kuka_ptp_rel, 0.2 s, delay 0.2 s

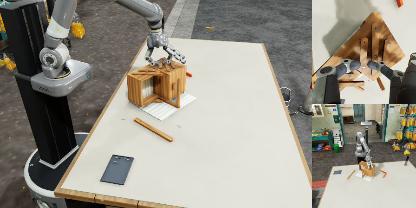R joints -24 18 12 102 -22 62 -8, 520 305 194, 11 7 -99, 86 49 13, 16, tips 0 -21 158, 30 125 157, 0 19 160, -30 125 157. Torso joints 643. Base. Camera 1168 -934 855, -40 73 -55, 88 48 0

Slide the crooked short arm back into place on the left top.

PTP_REL {A1 0.03, A2 0.10, A3 -0.07, A4 0.30, A5 0.09, A6 -0.47, A7 0.35}
